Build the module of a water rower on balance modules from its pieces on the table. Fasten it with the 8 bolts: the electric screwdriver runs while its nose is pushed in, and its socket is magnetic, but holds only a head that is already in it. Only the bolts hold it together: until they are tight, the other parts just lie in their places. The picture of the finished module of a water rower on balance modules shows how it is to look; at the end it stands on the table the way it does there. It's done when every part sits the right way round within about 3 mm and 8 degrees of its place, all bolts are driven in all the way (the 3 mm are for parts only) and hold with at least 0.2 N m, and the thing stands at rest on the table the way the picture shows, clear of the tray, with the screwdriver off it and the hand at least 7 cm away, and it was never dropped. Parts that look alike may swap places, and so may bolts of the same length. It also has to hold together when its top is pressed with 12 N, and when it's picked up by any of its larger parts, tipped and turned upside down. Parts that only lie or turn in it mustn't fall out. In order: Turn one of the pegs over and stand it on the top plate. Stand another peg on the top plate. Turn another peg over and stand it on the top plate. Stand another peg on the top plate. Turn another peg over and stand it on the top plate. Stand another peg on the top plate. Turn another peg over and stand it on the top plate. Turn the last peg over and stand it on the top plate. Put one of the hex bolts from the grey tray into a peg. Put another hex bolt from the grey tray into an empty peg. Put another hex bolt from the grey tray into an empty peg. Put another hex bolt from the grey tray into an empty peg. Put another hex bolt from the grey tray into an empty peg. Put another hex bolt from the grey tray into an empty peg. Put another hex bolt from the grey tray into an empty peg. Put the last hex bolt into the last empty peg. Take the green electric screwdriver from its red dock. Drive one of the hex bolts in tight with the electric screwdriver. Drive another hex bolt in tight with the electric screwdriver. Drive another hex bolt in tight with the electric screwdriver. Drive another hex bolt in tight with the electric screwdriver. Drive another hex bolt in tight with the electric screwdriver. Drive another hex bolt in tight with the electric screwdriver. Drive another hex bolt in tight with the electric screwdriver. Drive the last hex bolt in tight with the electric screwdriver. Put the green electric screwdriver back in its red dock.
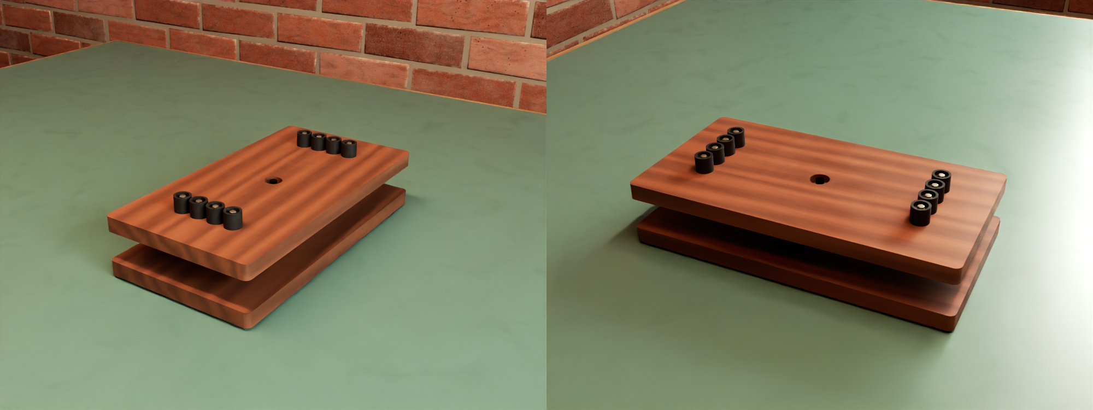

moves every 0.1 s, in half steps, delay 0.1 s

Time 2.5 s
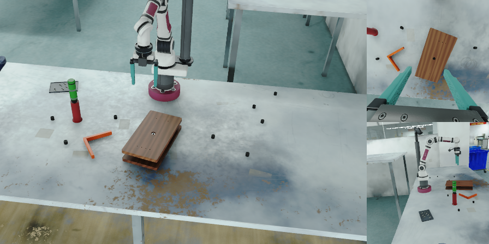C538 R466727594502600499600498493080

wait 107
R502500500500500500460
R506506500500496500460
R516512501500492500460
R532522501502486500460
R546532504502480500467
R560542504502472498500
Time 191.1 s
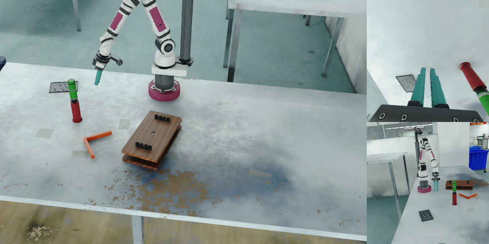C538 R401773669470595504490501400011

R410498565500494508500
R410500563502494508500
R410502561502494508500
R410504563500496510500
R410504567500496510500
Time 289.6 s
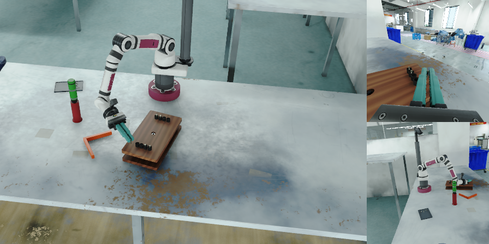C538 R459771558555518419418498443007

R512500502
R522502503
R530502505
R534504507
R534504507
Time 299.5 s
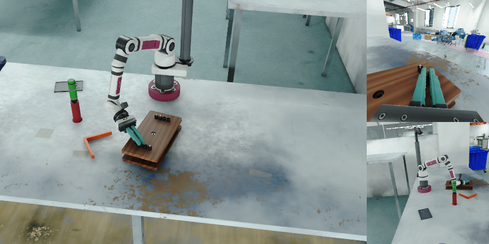C538 R470776560555518419418498443015

hold
hold
hold
hold
R500498500
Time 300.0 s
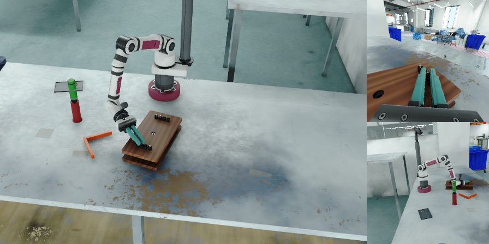C538 R470776560555518419418498443011

hold
R500494500
R500488500
R496482504
R491478514498496506500
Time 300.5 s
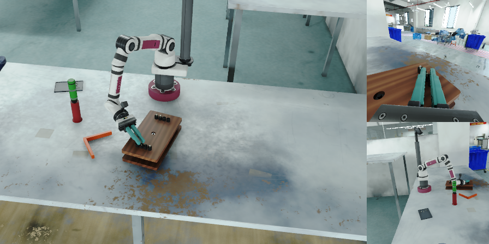C538 R470775560555518419418498443011

R487480530493492514500
R478488549489486524500
R472498567485480531490
R463508585480474541500
R459516595478472547500
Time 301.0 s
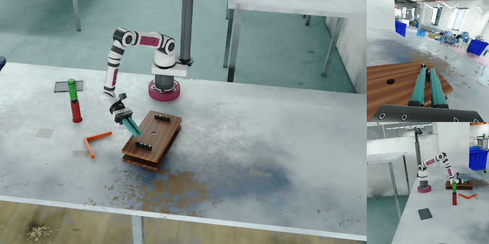C538 R465772570559522422425481437011

R458518599478470549500
R460518601478466549500
R458520603478464551500
R454520602478464551500
R450520602478460551500
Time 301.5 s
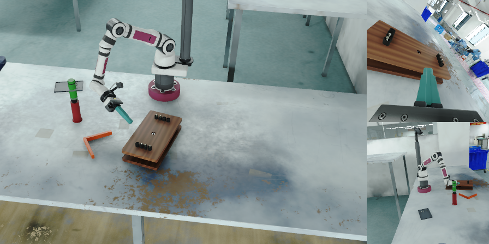C538 R454777597566535434460441430000

R444518602480456549500
R438518598482454547500
R437520594484452545500
R437520590486450544500
R435518590488448544500
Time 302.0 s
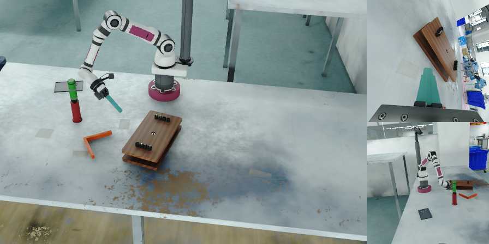C538 R438783623569553451516423438000

R431518592488448544500
R427520593488448542500
R425520593488446542500
R425520591490444542500
R425520589491444540500
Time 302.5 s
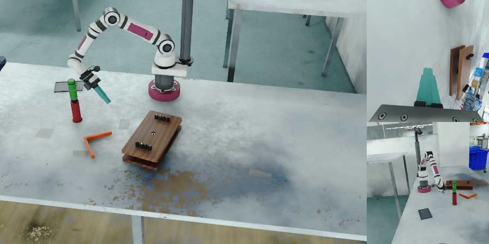C538 R421787644564571472561430463000

R427518589491444538500
R429514589491444538500
R429510587491444536500
R425510583493444536500
R423510581493444536500
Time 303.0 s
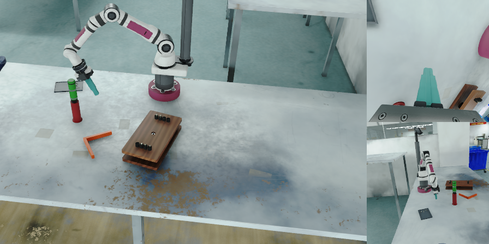C538 R399791669544590492590457512000

R421508581493444534500
R421506583495444532500
R421508583495444532500
R425510579495446530500
R435508570497452528500
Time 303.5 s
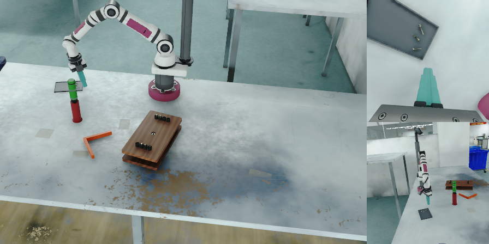C538 R378793689519598501580484558000

R450504556497462522500
R465500539499474516500
R479500523500486510500
R490500510500494506500
hold
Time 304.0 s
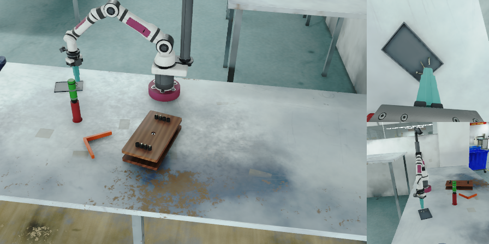C538 R367794701502600501561498579000

hold
hold
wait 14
R496502502
R492506506
R490510510
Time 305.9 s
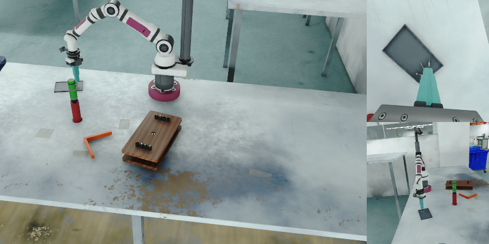C538 R366794702501600501561498579000

R488512512
R486512511502500500500
R488514510
R490514508
R494512506500498500500
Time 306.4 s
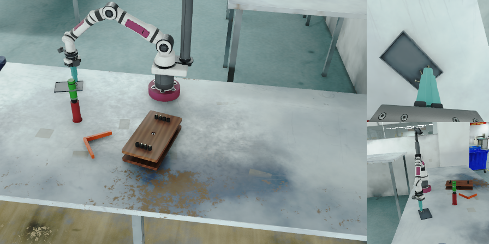C538 R363797704502600502561497579000

R498508502
R500506500
R500504500
hold
R502502500
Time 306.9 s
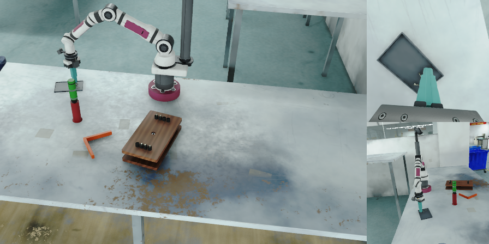C538 R362799705502600502560497580000

R504502498
R506502498
R508502496
R510502496
R510502496
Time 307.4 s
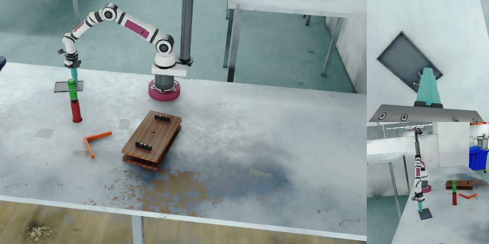C538 R363799705502600502560497580000

R510502496
R508502496
R506502498
R504502498
R504500500
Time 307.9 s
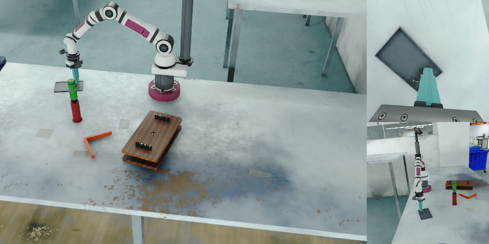C538 R365799704501600502560497580000

R502496498
R502488498
R502480496498500498500
R506474494496500496500
R506470492496500494514
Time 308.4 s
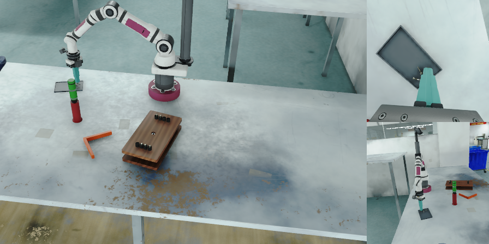C538 R366796704502600502560497580000

R508470492496500494510
R506474494496500494500
R506484496496500496500
R504492496
R502496498
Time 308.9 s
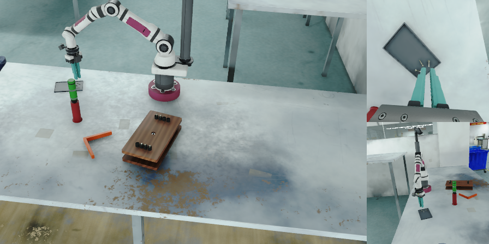C538 R368790702507600498560497580010

hold
hold
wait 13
R498504502
R496510504
R492516508502498502500
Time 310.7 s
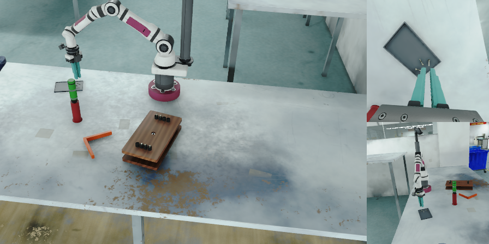C538 R368789702507600498560498580010

R490522510502496502500
R490526512502494502500
R490528512502494502500
R492526510502496504500
R496524506
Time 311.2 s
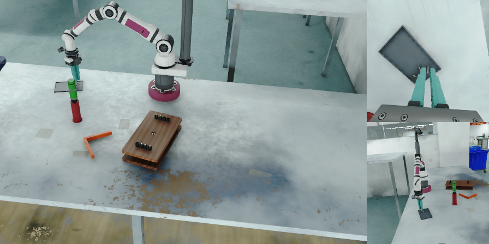C538 R365795704506600500557497582010

R496518502
R498514500
R500512500
R500508500
R500504500
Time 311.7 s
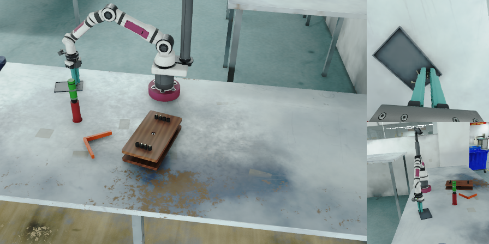C538 R365800705505600500556497583010

hold
hold
R500502500500500500490
hold
hold
hold
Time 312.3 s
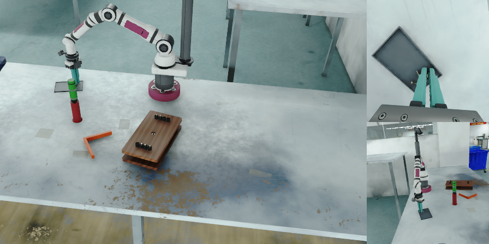C538 R365800705504600500556498583007

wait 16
R502500500
R502496500
R504486498502502498500
R508476492502506498500
R521472479504512494500
R535468463508522492500
